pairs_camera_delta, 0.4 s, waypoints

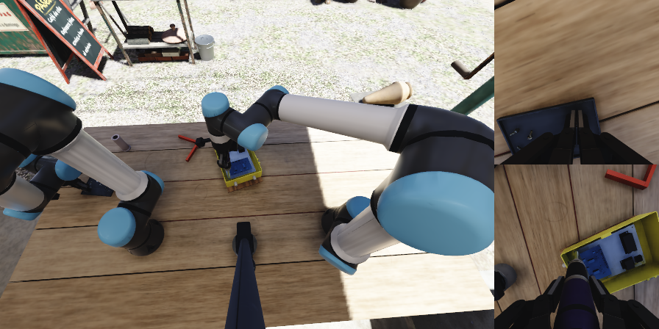R -86 -24 745, 0 50 87, 9 -86 50, 45. L -766 114 879, -1 51 86, -96 -26 14, 1. Camera 847, 0 -50 -87

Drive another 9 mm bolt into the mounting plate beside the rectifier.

R: position x=+0 y=+2 z=+3 rotation rx=+0.1 ry=-0.1 rz=+0.0 grip=-10 | L: position x=-1 y=-5 z=-8 grip=-1
